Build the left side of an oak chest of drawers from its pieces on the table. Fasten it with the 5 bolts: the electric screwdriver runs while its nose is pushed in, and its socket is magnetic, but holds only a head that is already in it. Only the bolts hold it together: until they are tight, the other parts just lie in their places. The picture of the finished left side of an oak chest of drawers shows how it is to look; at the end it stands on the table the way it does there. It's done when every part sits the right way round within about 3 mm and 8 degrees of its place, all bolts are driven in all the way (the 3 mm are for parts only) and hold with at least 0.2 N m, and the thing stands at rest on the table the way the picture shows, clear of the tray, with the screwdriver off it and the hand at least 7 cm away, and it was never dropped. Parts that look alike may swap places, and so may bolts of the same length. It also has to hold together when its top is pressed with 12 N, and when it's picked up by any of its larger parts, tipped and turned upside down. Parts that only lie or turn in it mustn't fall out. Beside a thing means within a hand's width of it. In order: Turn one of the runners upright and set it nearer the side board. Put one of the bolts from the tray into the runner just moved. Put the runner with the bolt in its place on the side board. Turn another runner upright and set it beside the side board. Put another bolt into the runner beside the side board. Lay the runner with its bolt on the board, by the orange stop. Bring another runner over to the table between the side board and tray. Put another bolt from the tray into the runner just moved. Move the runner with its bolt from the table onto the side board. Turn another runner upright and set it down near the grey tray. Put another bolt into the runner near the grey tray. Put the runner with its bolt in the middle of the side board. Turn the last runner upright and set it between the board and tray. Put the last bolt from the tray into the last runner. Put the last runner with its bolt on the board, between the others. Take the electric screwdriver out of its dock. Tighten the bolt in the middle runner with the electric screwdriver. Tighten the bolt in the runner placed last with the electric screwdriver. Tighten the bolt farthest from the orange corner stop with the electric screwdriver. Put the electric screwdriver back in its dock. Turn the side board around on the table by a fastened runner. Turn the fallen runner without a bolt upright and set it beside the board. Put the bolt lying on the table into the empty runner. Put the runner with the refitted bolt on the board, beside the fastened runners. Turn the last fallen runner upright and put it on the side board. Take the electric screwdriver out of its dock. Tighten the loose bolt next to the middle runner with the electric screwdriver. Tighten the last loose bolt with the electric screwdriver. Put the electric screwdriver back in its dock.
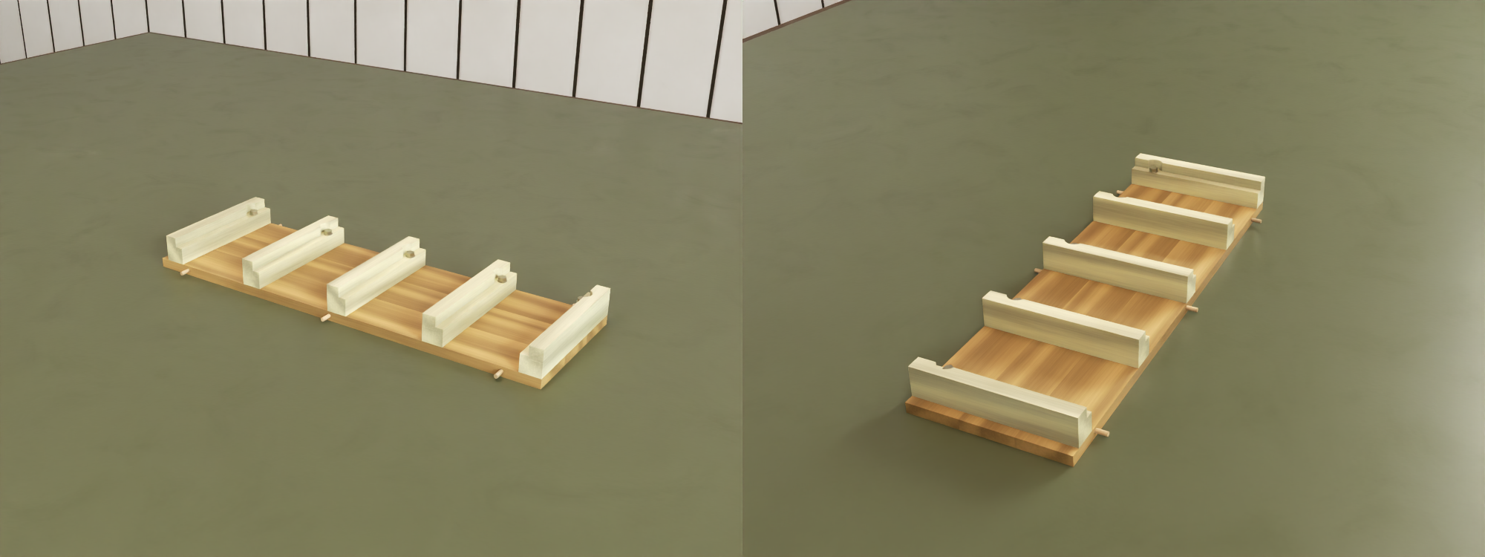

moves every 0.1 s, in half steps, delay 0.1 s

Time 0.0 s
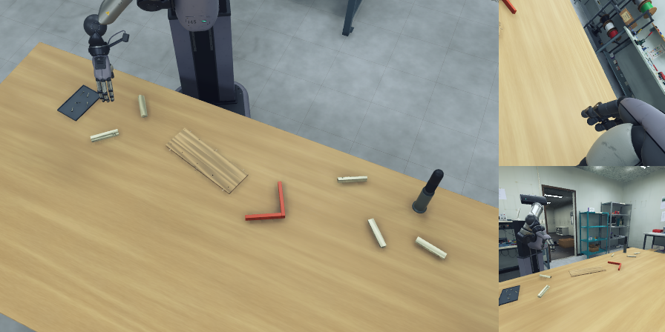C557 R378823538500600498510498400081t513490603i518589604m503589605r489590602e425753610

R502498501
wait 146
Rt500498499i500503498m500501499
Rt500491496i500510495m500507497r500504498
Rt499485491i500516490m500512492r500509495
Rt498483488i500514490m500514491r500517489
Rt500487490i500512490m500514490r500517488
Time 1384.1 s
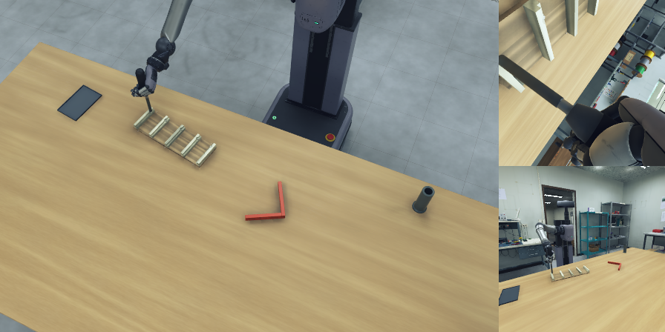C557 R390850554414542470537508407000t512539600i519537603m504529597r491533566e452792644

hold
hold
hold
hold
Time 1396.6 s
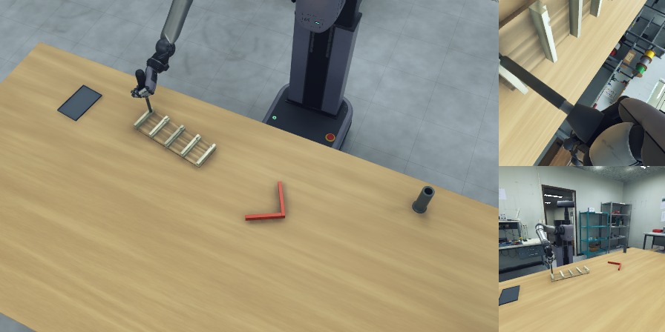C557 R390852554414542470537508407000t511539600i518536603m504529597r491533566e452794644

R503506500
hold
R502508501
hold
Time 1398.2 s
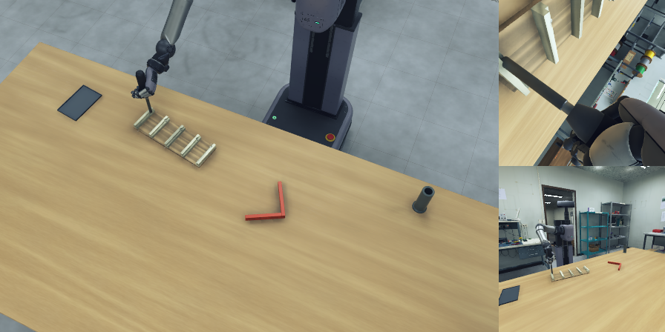C557 R390852554414542470537508407000t511539600i518536603m504529597r491533566e451795644

hold
R503506502
hold
hold
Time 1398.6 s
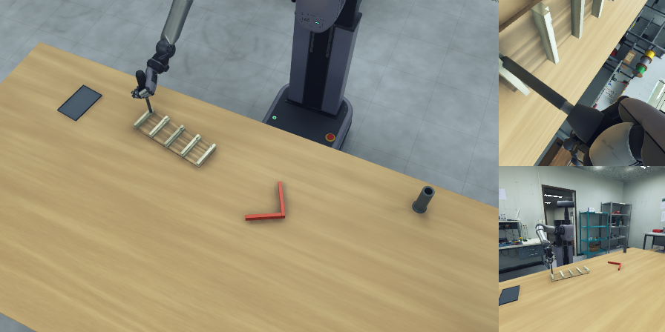C557 R390852554414542470537508407000t511539600i518536603m504529597r491533566e451795644

R503506500
hold
hold
hold
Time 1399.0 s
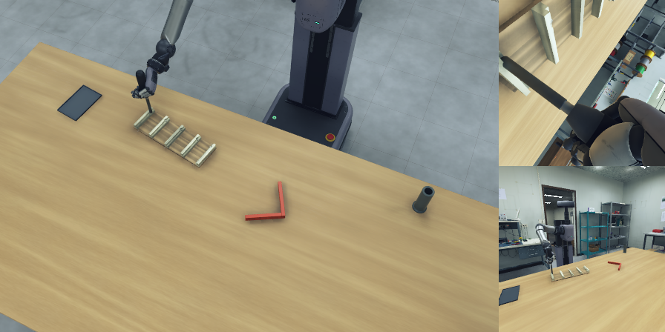C557 R390852554414542469537508407000t511539600i518536603m504529597r491534566e451795644

hold
hold
hold
hold
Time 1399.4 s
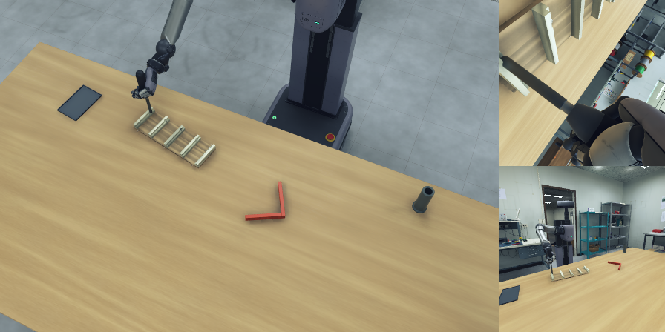C557 R390852554414542469537508407000t511539600i518536603m504529597r491534566e451795644

hold
hold
hold
hold
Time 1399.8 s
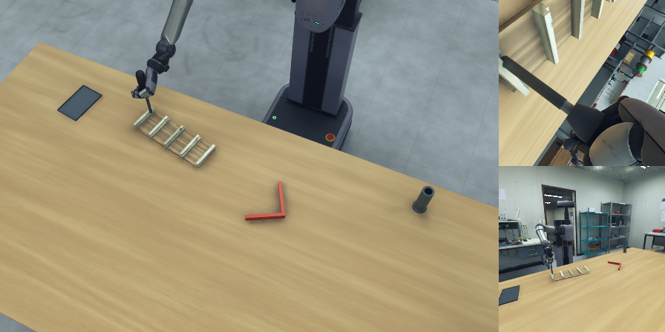C557 R390852554414542470537508407000t511539600i518536603m504529597r491534566e451795644

hold
hold
hold
Rt503517493
